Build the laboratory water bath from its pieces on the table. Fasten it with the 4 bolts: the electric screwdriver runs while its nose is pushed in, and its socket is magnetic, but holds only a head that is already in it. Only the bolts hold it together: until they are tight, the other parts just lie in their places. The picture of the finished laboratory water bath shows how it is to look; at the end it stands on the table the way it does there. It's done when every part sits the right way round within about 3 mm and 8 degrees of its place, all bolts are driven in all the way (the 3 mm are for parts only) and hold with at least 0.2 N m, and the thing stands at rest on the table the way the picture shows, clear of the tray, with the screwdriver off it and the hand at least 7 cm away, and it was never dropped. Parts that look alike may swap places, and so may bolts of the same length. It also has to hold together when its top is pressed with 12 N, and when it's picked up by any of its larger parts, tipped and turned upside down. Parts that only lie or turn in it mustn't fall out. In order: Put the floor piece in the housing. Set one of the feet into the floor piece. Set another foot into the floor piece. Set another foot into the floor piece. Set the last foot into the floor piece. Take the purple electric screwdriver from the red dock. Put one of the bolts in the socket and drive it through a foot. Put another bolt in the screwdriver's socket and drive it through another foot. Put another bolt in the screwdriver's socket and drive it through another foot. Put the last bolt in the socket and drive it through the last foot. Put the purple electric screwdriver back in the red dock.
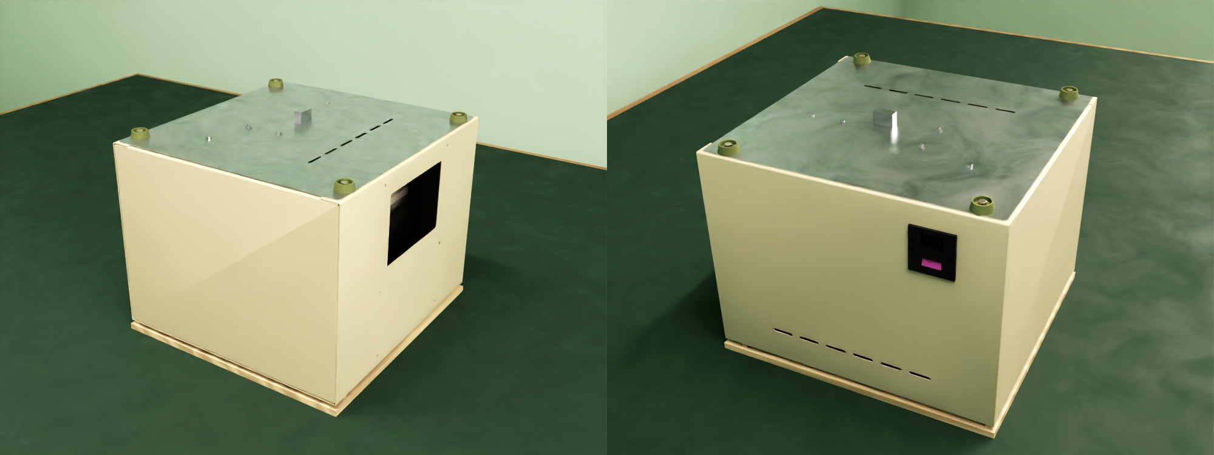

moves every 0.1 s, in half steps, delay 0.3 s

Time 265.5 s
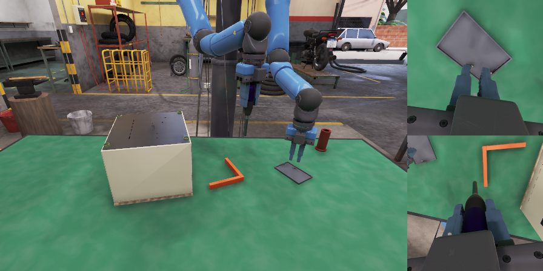C527 R540558416500600500412500453031e503514485 L589611414501600499411501545019e583532491

L504530505
L501524503
L500516500
L500508500
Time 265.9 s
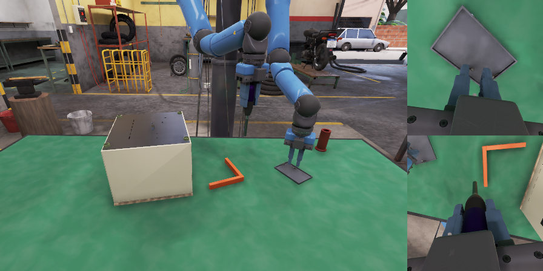C527 R540558416500600500412500453031e503514485 L590617415501600500411501545016e583531490

L500504500
L500502500500500500503
hold
hold
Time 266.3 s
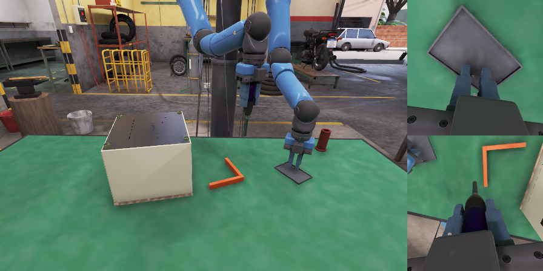C527 R540558416500600500412500453031e503514485 L590621415501600500411501545016e584530488

L499500502500500500497
hold
hold
hold
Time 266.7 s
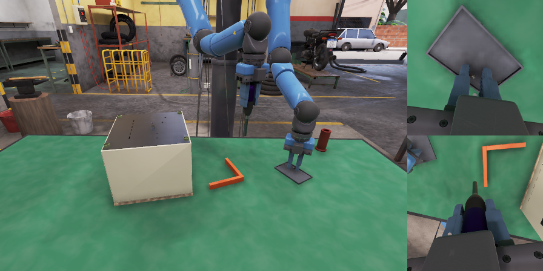C527 R540558416500600500412500453031e503514485 L590622415501600500411501545019e584530488

L500498500500500500497
hold
L500498500500500500497
hold
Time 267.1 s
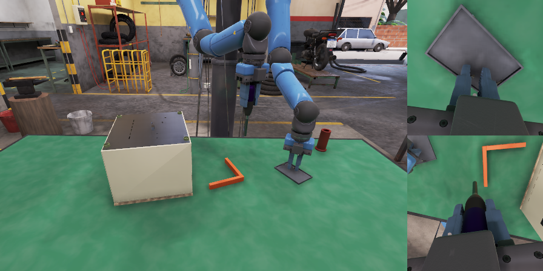C527 R540558416500600500412500453031e503514485 L590622415501600500411501545013e584530488

L500500500500500500497
hold
L501500503500500500497
hold
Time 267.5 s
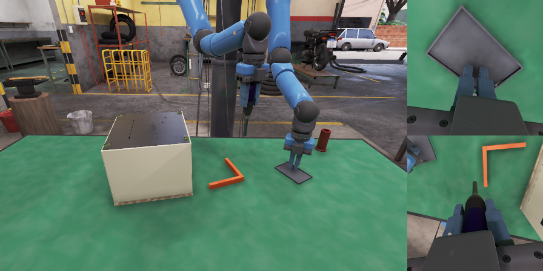C527 R540558416500600500412500453031e503514485 L590622415501600500411501545003e584530488

hold
L500500500500500500507
hold
hold
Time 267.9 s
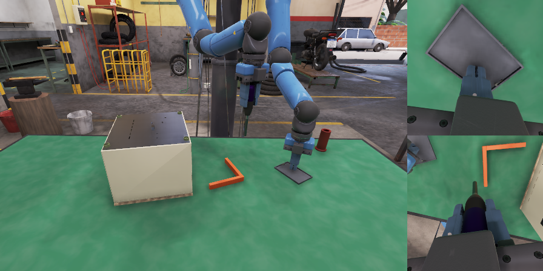C527 R540558416500600500412500453031e503514485 L590622415501600500411501545002e584530488

hold
hold
hold
hold
hold
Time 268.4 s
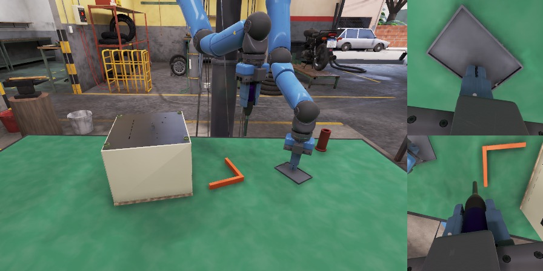C527 R540558416500600500412500453031e503514485 L590622415501600500411501545003e584530488

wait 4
L498498499
L493494496
L486492493
L484496492
L484500492
L486502493
L493504496
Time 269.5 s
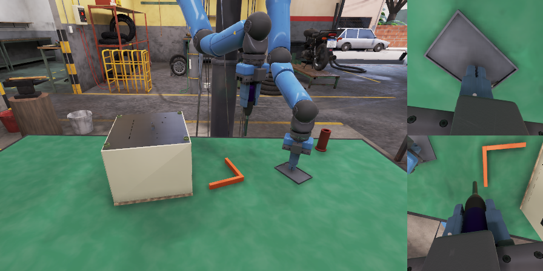C527 R540558416500600500412500453031e503514485 L588621414501600500411501545003e583530487

hold
L500500500498500499514
L500498500498500499511
hold
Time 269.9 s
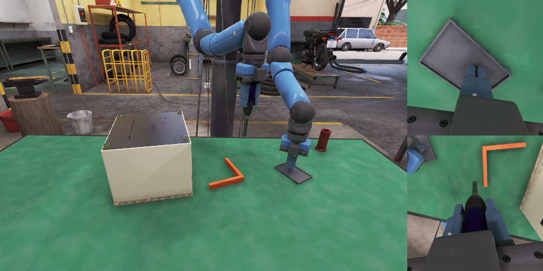C527 R540558416500600500412500453031e503514485 L586622412501600500411501545003e582529485

hold
hold
hold
hold
